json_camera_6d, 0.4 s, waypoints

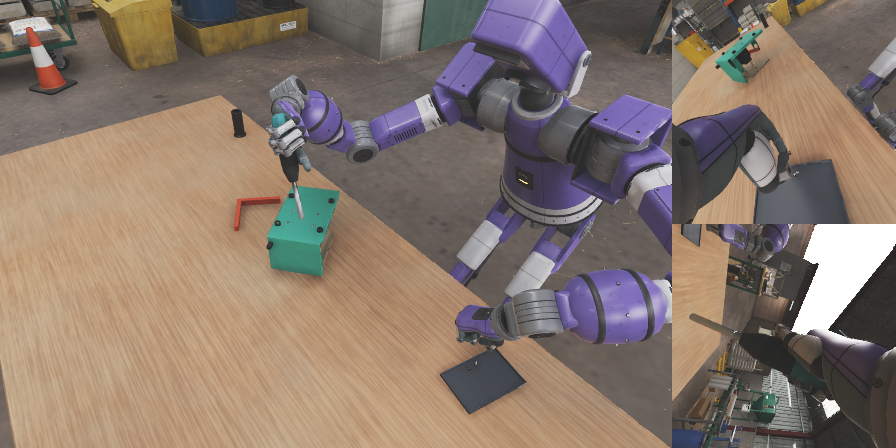R -133 -130 852, -57 68 -47, 75 19 -63, 0, tips 65 96 78, 21 33 79, 5 30 72, -11 24 54. L 294 248 917, 14 76 63, 70 38 -61, 0, tips 18 -38 106, 19 -51 108, 7 -44 69, -10 -41 61. Base. Camera 845, 0 -76 -65
{"right": {"position": [-0.133, -0.130, 0.852], "rotation": [0.339, 0.711, 0.616, 0.752, 0.189, -0.632], "gripper": 0.000, "thumb": [0.065, 0.096, 0.078], "index": [0.021, 0.033, 0.079], "middle": [0.005, 0.030, 0.072], "ring": [-0.011, 0.024, 0.054]}, "left": {"position": [0.294, 0.248, 0.917], "rotation": [0.699, -0.529, 0.481, 0.701, 0.377, -0.605], "gripper": 0.000, "thumb": [0.018, -0.038, 0.106], "index": [0.019, -0.051, 0.108], "middle": [0.007, -0.044, 0.069], "ring": [-0.010, -0.041, 0.061]}, "base": [0.000, 0.000, 0.000]}

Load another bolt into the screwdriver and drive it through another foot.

{"right": {"position": [-0.113, -0.106, 0.835], "rotation": [0.399, 0.751, 0.525, 0.754, 0.057, -0.654], "gripper": 0.000, "thumb": [0.064, 0.095, 0.080], "index": [0.022, 0.032, 0.073], "middle": [0.005, 0.031, 0.066], "ring": [-0.011, 0.027, 0.051]}, "left": {"position": [0.282, 0.240, 0.916], "rotation": [0.471, -0.663, 0.582, 0.874, 0.257, -0.414], "gripper": 0.000, "thumb": [0.018, -0.040, 0.105], "index": [0.020, -0.048, 0.107], "middle": [0.007, -0.044, 0.069], "ring": [-0.010, -0.041, 0.061]}, "base": [0.000, 0.000, 0.000]}
